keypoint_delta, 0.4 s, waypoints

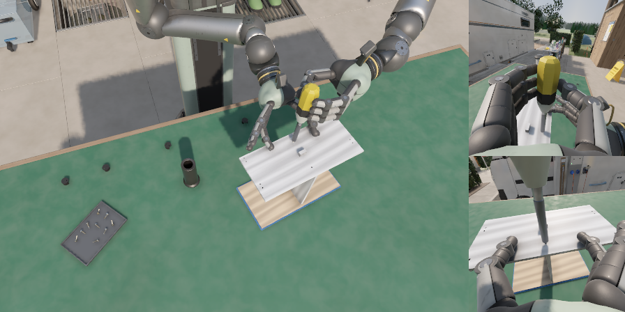R 151 666 428, 32 31 -90, -94 1 -34, 99, tips 0 -59 145, 23 103 129, 0 58 146, -23 102 129. L 163 524 425, -83 1 -56, -56 -1 83, 27, tips 0 23 144, 23 -21 147, 0 -21 146, -23 -21 146. Base. Camera 1634, 2 87 49, 100 -2 0

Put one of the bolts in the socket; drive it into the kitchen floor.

R500500500504500502496500499t500500500i500500500m500500500r500500500 L500503500508500489492499513t500475489i500514495m500513496r500514495 B500500500
